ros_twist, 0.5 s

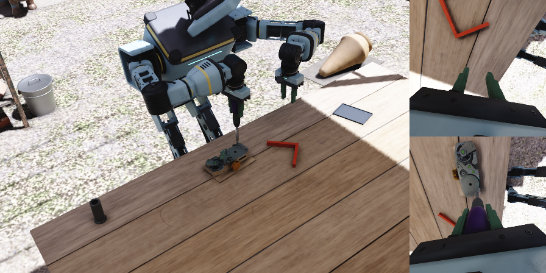R 440 -47 208, 0 -1 -100, -99 -17 0, 36. L 472 198 182, 0 0 -100, -99 -16 0, 39. Base. Camera 1669 -934 1288, -68 40 -62, 56 82 -8

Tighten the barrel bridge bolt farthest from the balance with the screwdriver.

right_twist: {linear: {x: -0.002, y: -0.003, z: -0.007}, angular: {x: 0.00, y: 0.00, z: 0.00}}
right_gripper: {position: 0.027}
left_twist: {linear: {x: 0.000, y: 0.000, z: 0.000}, angular: {x: 0.00, y: 0.00, z: 0.00}}
left_gripper: {position: 0.039}
cmd_vel: {linear: {x: 0.000, y: 0.000}, angular: {z: 0.000}}
